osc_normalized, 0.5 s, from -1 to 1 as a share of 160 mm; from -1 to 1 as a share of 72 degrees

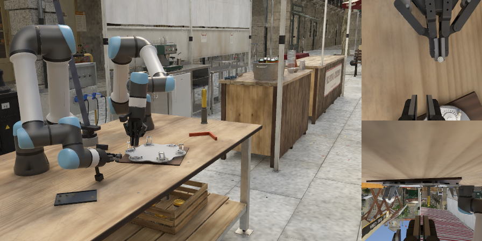R 431 -272 78, 0 97 -26, -100 0 0, 3. L 466 -189 133, -1 -19 -98, -100 8 -1, 12. Camera 1423 -1412 576, -49 84 -23, 86 50 -2

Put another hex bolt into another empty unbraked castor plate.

[0.000, 0.000, 0.000, 0.000, 0.000, 0.000, 1.00, -0.224, -0.260, -0.018, -0.019, 0.003, 0.214, 0.72]
